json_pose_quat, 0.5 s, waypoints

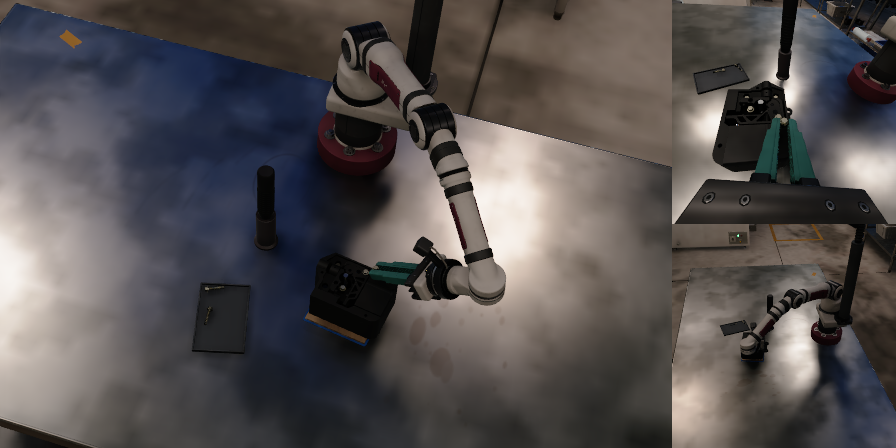R 375 144 110, -26 -77 -58, -95 31 2, 11. Camera 1371 277 1568, -59 -13 -80, -29 96 5
{"arm": {"position": [0.375, 0.144, 0.110], "rotation": [0.375, 0.524, -0.718, 0.262], "gripper": 0.011}}

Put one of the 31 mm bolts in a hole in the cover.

{"arm": {"gripper": 0.026}}
